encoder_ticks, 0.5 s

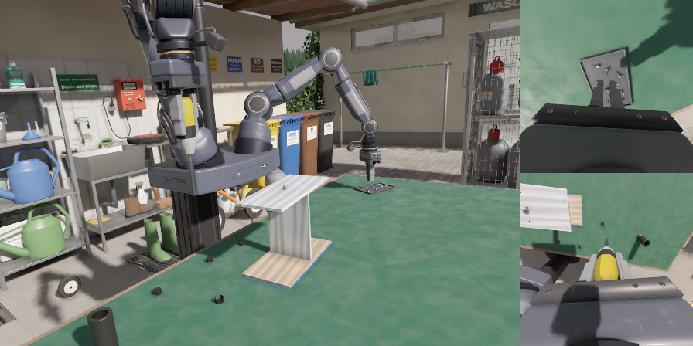R joints 22 16 -8 77 -15 77 -43, 421 -486 385, 0 0 -100, 27 -96 0, 33. L joints 30 49 -13 90 -13 28 19, 426 476 54, 3 2 -100, -71 70 0, 10. Torso joints 594. Base. Camera 929 -908 436, -61 76 -23, 79 61 -7
2297,2235,1954,2920,1875,2927,1555,33,2393,2607,1902,3071,1895,2366,2261,10,594,0,0,2048

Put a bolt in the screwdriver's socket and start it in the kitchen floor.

2297,2235,1954,2919,1875,2929,1555,0,2395,2630,1893,3068,1905,2344,2284,10,594,0,0,2048
